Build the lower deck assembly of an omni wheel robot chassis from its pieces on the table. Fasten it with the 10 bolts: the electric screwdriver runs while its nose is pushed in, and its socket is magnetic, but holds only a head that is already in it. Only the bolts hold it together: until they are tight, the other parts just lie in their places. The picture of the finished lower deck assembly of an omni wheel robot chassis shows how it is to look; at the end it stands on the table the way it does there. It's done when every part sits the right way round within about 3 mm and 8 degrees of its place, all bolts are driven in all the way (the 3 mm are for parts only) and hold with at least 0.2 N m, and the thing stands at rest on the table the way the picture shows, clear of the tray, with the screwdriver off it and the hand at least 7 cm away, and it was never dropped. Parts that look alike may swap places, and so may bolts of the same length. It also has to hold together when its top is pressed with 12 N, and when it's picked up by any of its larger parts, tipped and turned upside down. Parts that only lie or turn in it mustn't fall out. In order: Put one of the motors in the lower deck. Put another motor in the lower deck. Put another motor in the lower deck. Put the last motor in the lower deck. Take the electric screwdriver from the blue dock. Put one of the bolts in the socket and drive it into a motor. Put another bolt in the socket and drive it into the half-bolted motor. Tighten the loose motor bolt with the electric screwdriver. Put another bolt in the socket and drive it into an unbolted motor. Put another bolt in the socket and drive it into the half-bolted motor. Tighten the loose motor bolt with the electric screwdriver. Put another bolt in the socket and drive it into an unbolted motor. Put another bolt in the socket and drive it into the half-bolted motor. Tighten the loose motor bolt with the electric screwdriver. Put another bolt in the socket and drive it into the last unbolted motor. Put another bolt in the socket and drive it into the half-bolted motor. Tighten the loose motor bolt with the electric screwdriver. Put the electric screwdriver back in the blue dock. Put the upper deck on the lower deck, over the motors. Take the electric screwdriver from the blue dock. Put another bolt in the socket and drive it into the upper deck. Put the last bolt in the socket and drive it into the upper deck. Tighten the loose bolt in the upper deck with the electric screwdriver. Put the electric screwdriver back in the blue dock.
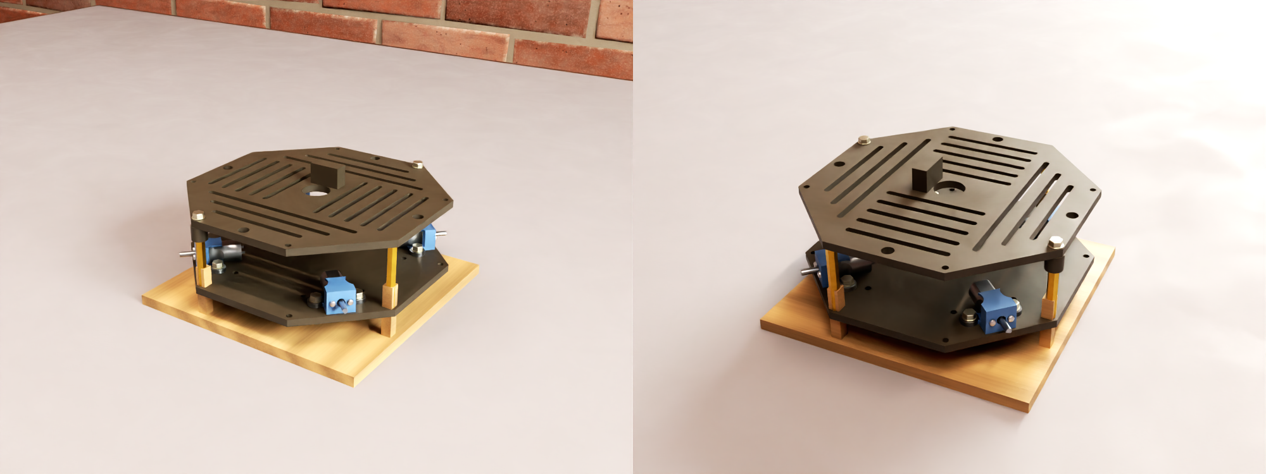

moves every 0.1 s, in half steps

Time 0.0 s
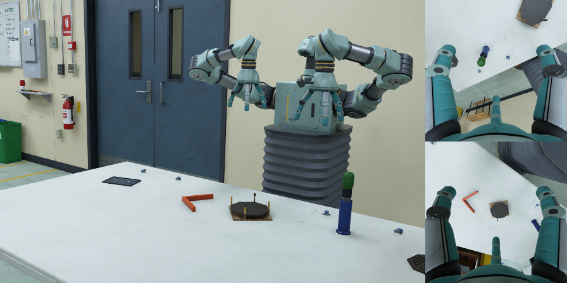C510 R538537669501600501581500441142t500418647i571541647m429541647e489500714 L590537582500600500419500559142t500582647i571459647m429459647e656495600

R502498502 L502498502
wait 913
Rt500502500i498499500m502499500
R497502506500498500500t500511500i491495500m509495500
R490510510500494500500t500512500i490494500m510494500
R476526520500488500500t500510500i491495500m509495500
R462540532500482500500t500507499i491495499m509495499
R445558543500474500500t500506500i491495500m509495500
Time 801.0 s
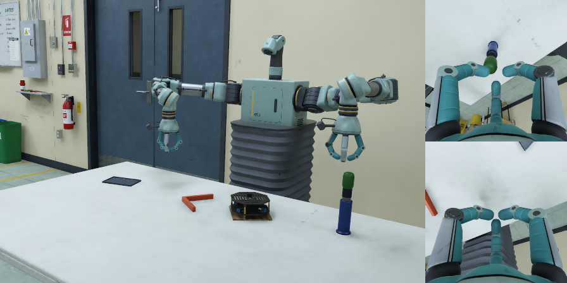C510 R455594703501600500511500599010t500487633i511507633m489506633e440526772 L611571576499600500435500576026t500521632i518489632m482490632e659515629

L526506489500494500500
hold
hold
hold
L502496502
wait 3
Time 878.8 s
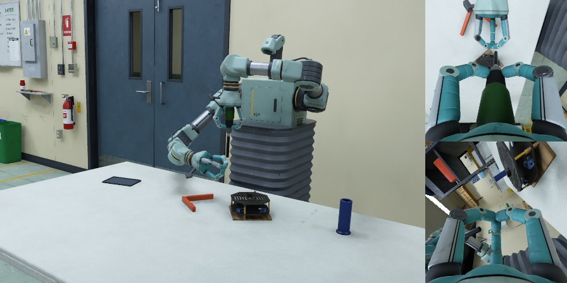C510 R516596641580510441547549573000t500492632i507503632m493504632e466590747 L518557643498600502510498599024t500519632i517490632m483490632e589502627

L494514497498534502500
L491528494498556502500
L489536494498568502500
L489534496500560502500
L494524499500540500500
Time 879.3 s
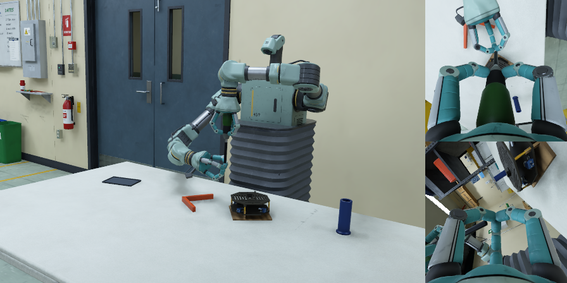C510 R516596641580510441547549573000t500492632i507503632m493504632e466590747 L516563642498600502545499589024t500519632i517490632m483490632e587504627

L498514500
L502504500500508500500
L502502500
hold
R502496500 L502500500500492500500
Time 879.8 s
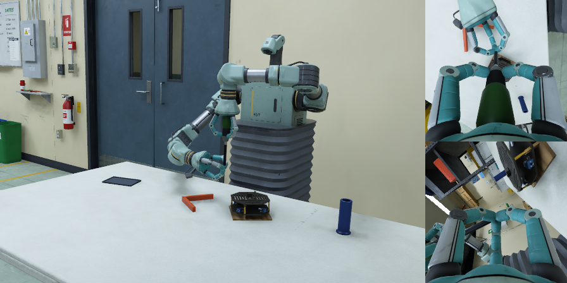C510 R516596641580510441547549573000t500492632i507503632m493504632e466590747 L516565641499600502550499587024t500519632i517490632m483490632e586506627

L504498503500486500500
L503498505500484500500
L501498504
L501498504500504500500m524510481
L500498502500520500500
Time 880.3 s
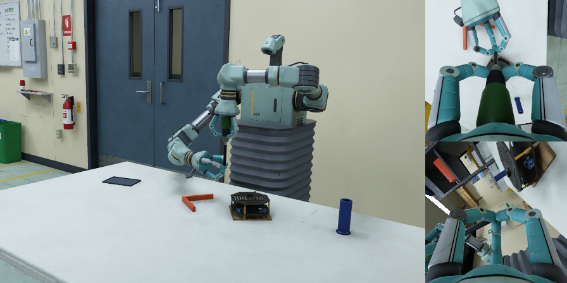C510 R516596641580510441547549573000t500492632i507503632m493504632e466590747 L516565642499600502545499589024t500519632i517490632m483489632e586506627

L500498500500528502500
L500498500500526502500
L502498500502510500500
L504498503502492500500
L504496503500486500500
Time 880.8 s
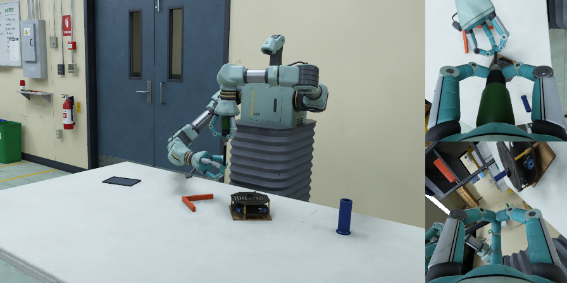C510 R516596641580510441547549573000t500492632i507503632m493504632e466590747 L516566641499600502553499585024t500519632i517490632m483490632e586506627

L504490503
L504478503
L502466502m525510480
L502454502
L502452500m524510481
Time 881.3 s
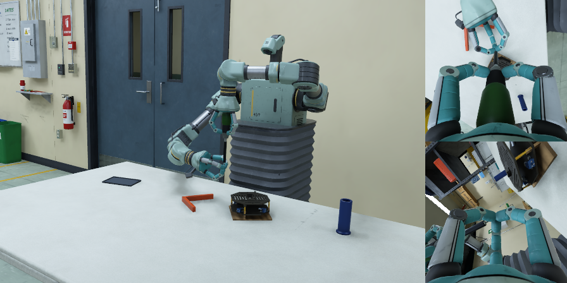C510 R516596641580510441547549573000t500492632i507503632m493504632e466590747 L516561641498600502550499587024t500519632i517490632m483490632e586503628

Rt500503498i495498497m505497497 L502462500
L502496502m525510480
hold
hold
hold
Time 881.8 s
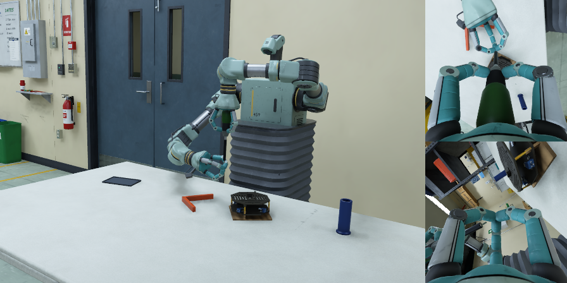C510 R516596641580510441547549573000t500492632i507503632m493504632e466590747 L516560641499600502550499587024t500519632i517490632m483490632e586502628

hold
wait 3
L504496501
hold
hold
hold
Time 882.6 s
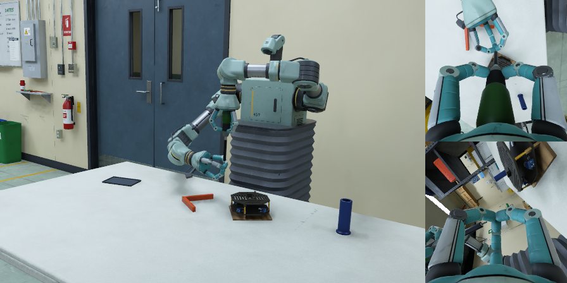C510 R516596641580510441547549573000t500492632i507503632m494504632e466590747 L516560641498600502550499587024t500519632i517490632m483490632e587502628

hold
hold
hold
hold
hold
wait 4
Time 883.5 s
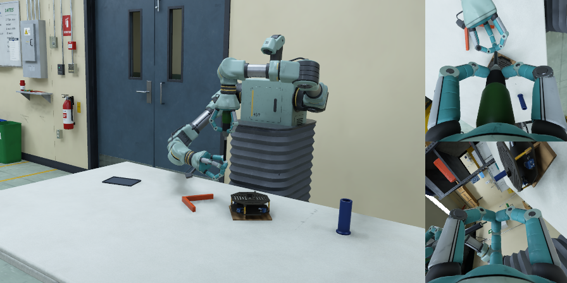C510 R516596641580510441547549573000t500492632i507503632m494504632e466590747 L516560641498600502550499587024t500519632i517490632m483490632e587502628

hold
hold
hold
hold
hold
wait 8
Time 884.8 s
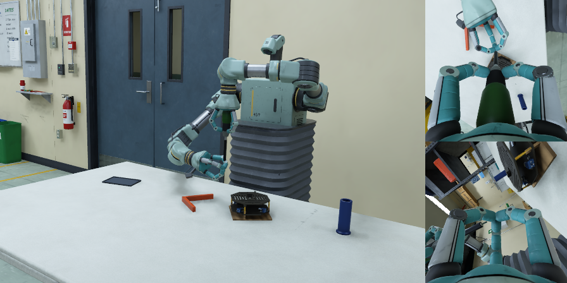C510 R516596641580510441547549573000t500492632i507503632m494504632e466590747 L516560641498600502550499587024t500519632i517490632m483490632e587502628

Li476510481
hold
hold
hold
hold
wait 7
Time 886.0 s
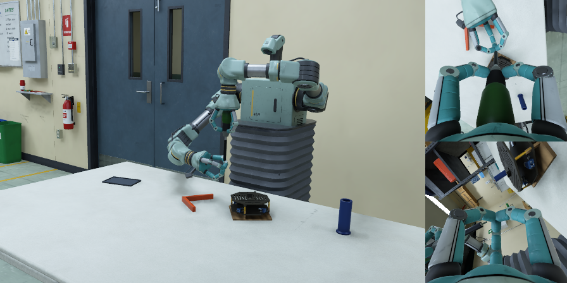C510 R516596641580510441547549573000t500492632i507503632m494504632e466590747 L516560641498600502550499587024t500519632i517490632m483490632e587502628

hold
hold
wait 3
Rt500502498i497499497m503498497 L502492502
Rt500498499i501501499m499500499 L502490500
Rt500495500i504503500m496502500 L506490491500496500500
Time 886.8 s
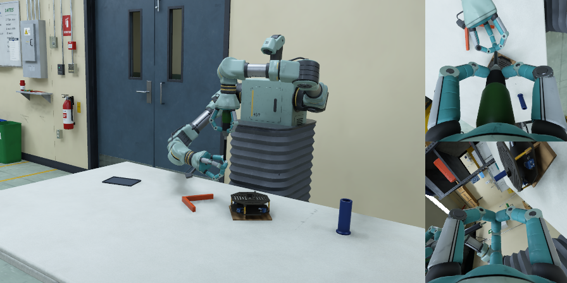C510 R516596641580510441547549573001t500491632i507503631m493504632e466590747 L516560641498600502550499587024t500519632i517490632m483490632e587502628

R502496502t500495501i504503501m495503501 L510492479500492500500
R497496508501500504500 L520502459500484500500
R489496516506500509500 L527512440500478500500
R472494533513500519500 L535526419498470500500
R454492553521500528500i501501500 L537536407498466500500
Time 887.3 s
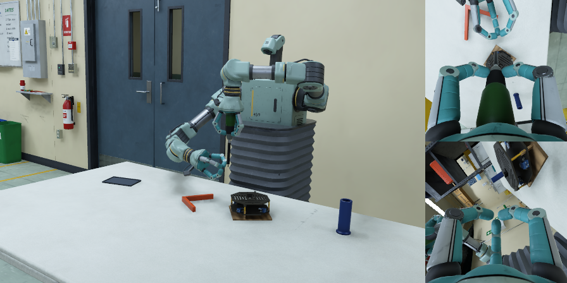C510 R514596644580517442545549575010t500487633i511506632m489507633e463587748 L520562631498600502538499593024t500519632i517490632m483490632e591503626

R434488571527500540500 L541542398498462500500
R420486585534500547500 L543546396498460498500
R412486594537500552500 L546550394498460498500
R407486597539500554500 L548552395498460500500
R407488599539500554500 L544554402498464500500
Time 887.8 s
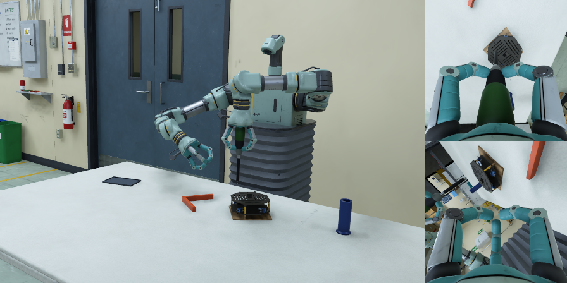C510 R497596661568554450530542586011t500487633i512507632m488507633e448567759 L528572610499600501512499599024t500519632i517490632m483490632e598510622

R405488599539500556500 L540554412500466500500
R407490599541500556500 L531550432500474500500
R405490597541500556500 L523542451498480500500
R407490597541500554500 L515532472
R408492595541500554500 L509522485
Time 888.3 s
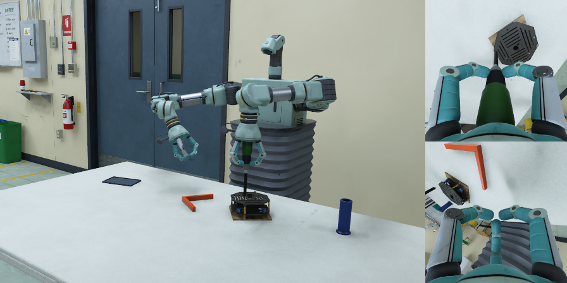C510 R478595680542585469517526595011t500487633i512507632m488507633e441546768 L532582598499600501497499600024t500519632i517490632m483490632e600517620

R409492595541500556500 L505512495
R411492596541498556500
R419490589537498552500
R430490581535498545500
R448492562526500535500
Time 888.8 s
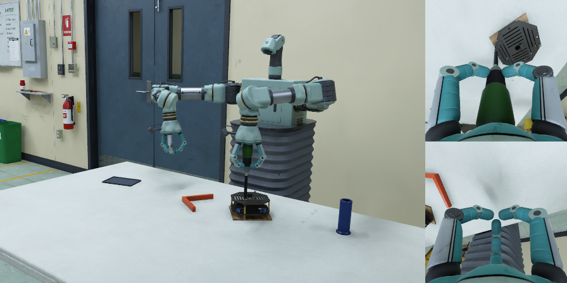C510 R460595699510599493511506599011t500487633i512507632m488507633e439534772 L533583597500600500496500600024t500519632i517490632m483490632e600518620

R465492545520500526500
R481494525 L502496502
R492496513
hold
hold
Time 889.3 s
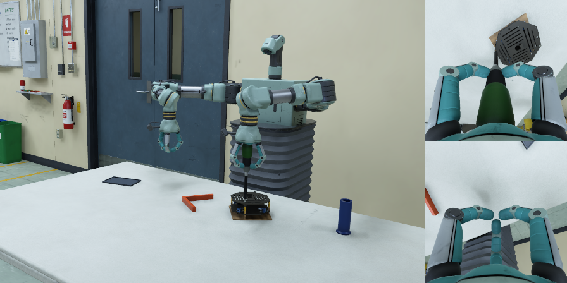C510 R456595703501600499511501599011t500487633i512507632m488507633e439530773 L533584597500600500496500600024t500519632i517490632m483490632e600518620

hold
hold
hold
hold
hold
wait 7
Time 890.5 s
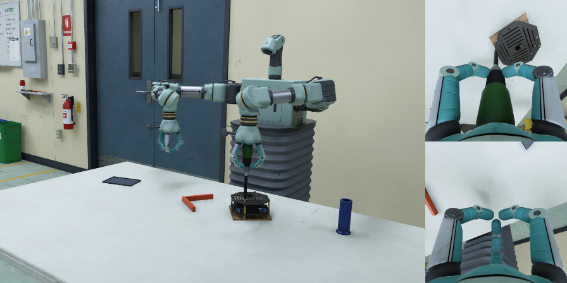C510 R456595703501600499511500599011t500487633i512507632m488507633e439530773 L533584597500600500496500600024t500519632i517490632m483490632e600518620

hold
hold
hold
hold
hold
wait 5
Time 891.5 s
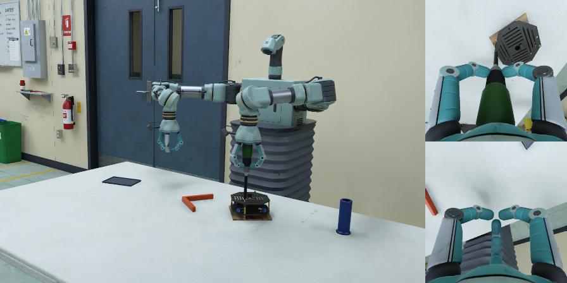C510 R456595703501600499511500599011t500487633i512507632m488507633e439530773 L533584597500600500496500600024t500519632i517490632m483490632e600518620

hold
hold
hold
hold
hold
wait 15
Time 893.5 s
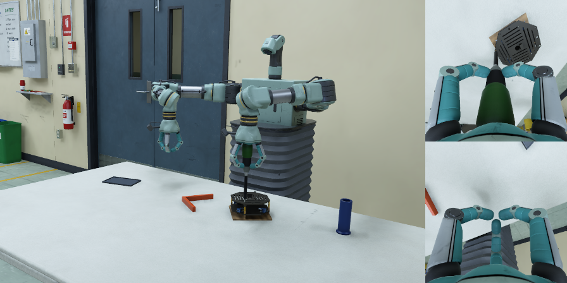C510 R456595703501600499511500599011t500487633i512507632m488507633e439530773 L533584597500600500496500600024t500519632i517490632m483490632e600518620

hold
L504498503
L504500503
L504502503
L504502503
L502502502
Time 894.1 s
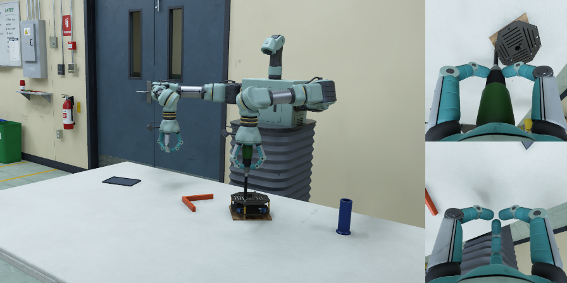C510 R456595703501600499511500599011t500487633i512507632m488507633e439530773 L533584597500600500496500600024t500519632i517490632m483490632e600518620

hold
L502500502
L502500502
L504502503
L504504503
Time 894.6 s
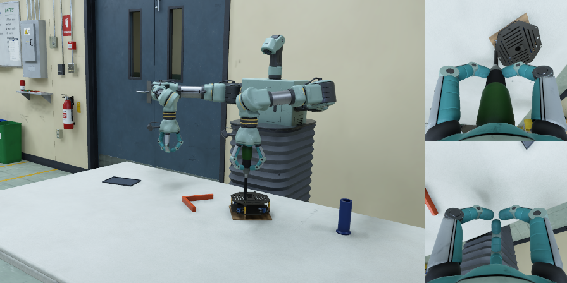C510 R456595703501600499511500599011t500487633i512507632m488507633e439530773 L532585597500600500496500600024t500519632i517490632m483490632e600519620

hold
hold
L504498501
hold
hold
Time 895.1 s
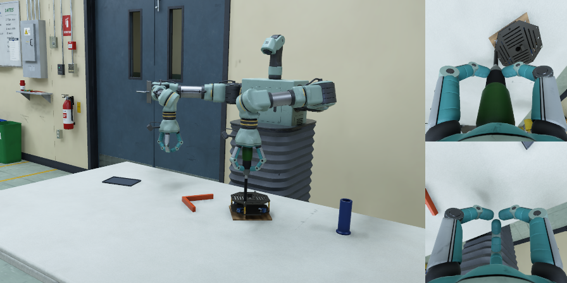C510 R456595703501600499511500599011t500487633i512507632m488507633e439530773 L533586597499600500496500600024t500519632i517490632m483490632e601519620

hold
hold
L502496500
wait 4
L504496503
hold
hold
L502496502
hold
L502498502
L502498500
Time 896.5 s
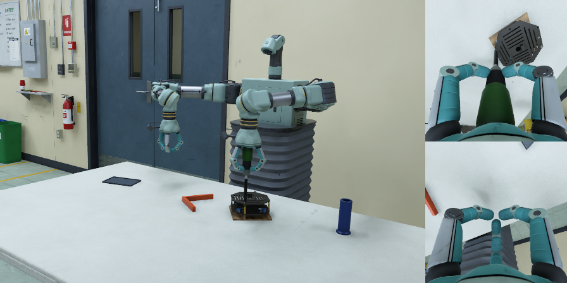C510 R456595703501600499511500599011t500487633i512507632m488507633e439530773 L533586597499600500496500600024t500519632i517490632m483490632e600520620

hold
Lt500487491
L504496501
L504496503m525509481
hold
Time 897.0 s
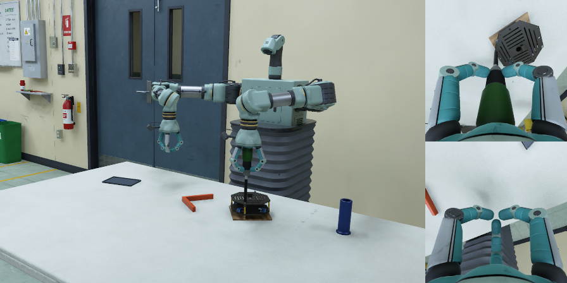C510 R456595703501600499511500599011t500487633i512507632m488507633e439530773 L533587597500600500496500600024t500519632i517490632m483489632e600520620

L503498505
hold
L502498502
Li477510481m524510481
L502498500
Li476510481
L504498501
Lm525510480
hold
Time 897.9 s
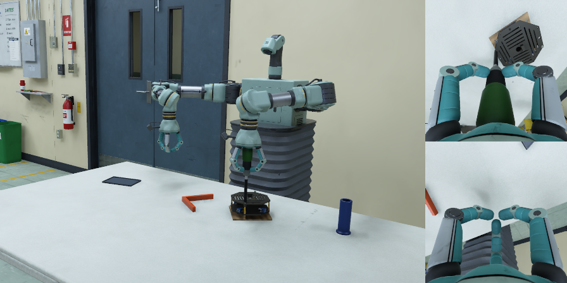C510 R456595703501600499511501599011t500487633i512507632m488507633e439530773 L533587597499600500496500600024t500519632i517490632m483489632e600520620

L504498503
Lm524510481
L501500504
hold
L500500502
L502496500
L502498500
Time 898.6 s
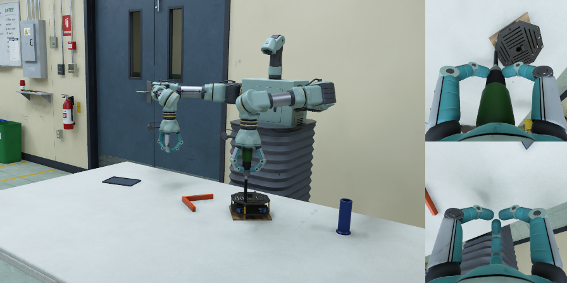C510 R456595703501600499511501599011t500487633i512507632m488507633e439530773 L533587597500600500496500600024t500519632i517490632m483489632e600520620

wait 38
L502502502
L502504502
L502506502
L502510500
L502510500
L502510500
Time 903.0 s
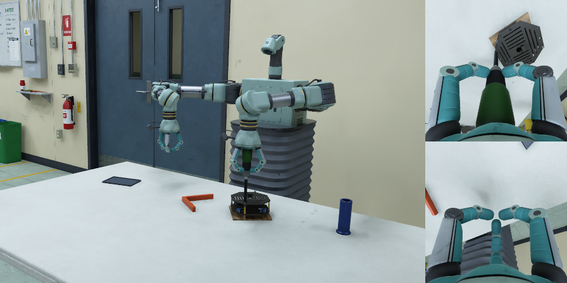C510 R456594703501600499511501599011t500487633i512507632m488507633e439530773 L532587597500600500496500600024t500519632i517490632m483489632e600520620

hold
hold
hold
hold
hold
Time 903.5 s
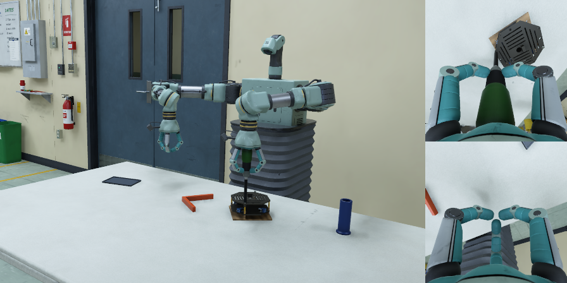C510 R456595703501600499511501599011t500487633i512507632m488507633e439530772 L532588597500600500496500600024t500519632i517490632m483489632e600520620

hold
hold
hold
hold
hold
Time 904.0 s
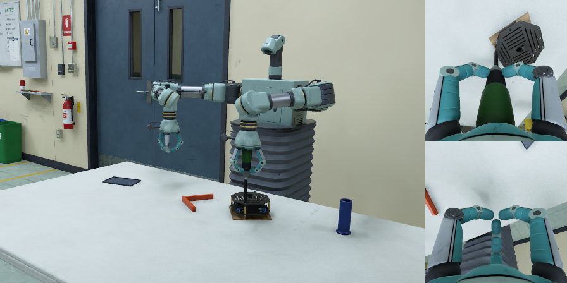C510 R456595703501600499511501599011t500487633i512507632m488507633e439530772 L532588597500600500496500600024t500519632i517490632m483489632e600521620

hold
hold
hold
L504506503
hold
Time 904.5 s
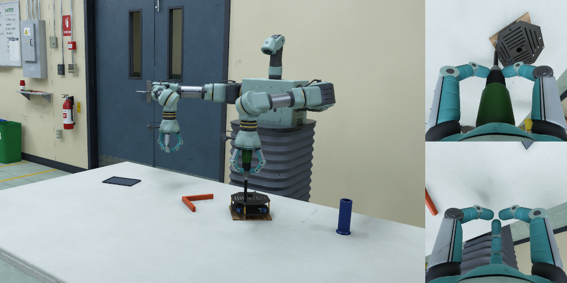C510 R456595703501600499511501599011t500487633i512507632m488507633e439530772 L532588597500600500496500600024t500519632i517490632m483489632e600521620

hold
hold
L502504500
L502500500
L502496500i476511481
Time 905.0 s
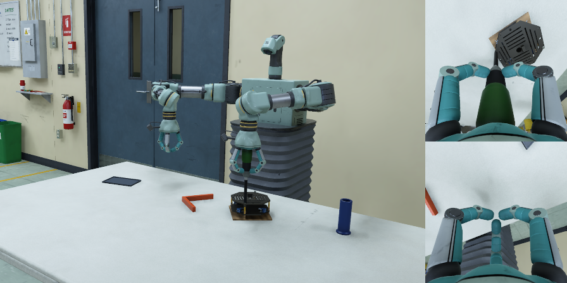C510 R456595703501600499511501599011t500487633i512507632m488507633e439530773 L532588597500600500496500600024t500519632i517490632m483489632e600521620

L502494500
L502494502
hold
L502496502m525510481
hold
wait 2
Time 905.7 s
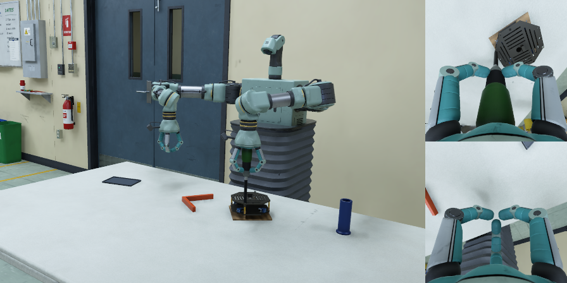C510 R456595703501600499511500599011t500487633i512507632m488507633e439530773 L532587597500600500496500600024t500519632i517490632m483489632e600520620

hold
Lm524510481
hold
hold
Lm525510481
